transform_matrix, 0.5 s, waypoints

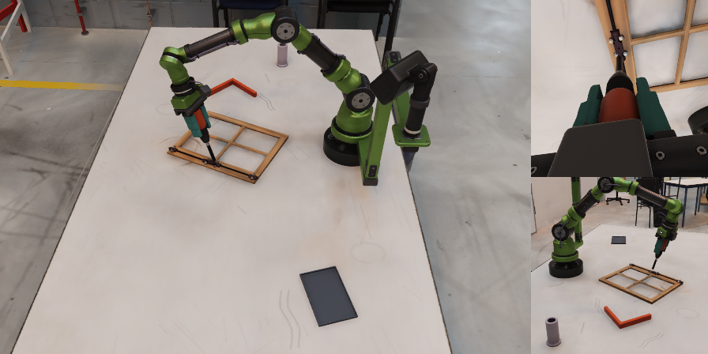R 453 87 140, -28 14 -95, -43 -90 0, 37. Camera 219 1229 1043, 3 -72 -69, -100 -4 -1
matrix: 0.858 -0.431 -0.279 0.453 -0.409 -0.902 0.136 0.087 -0.311 -0.003 -0.951 0.140; gripper: 0.037

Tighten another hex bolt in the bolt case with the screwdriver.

matrix: 0.906 -0.423 -0.001 0.421 -0.423 -0.906 0.009 0.085 -0.005 -0.008 -1.000 0.150; gripper: 0.000
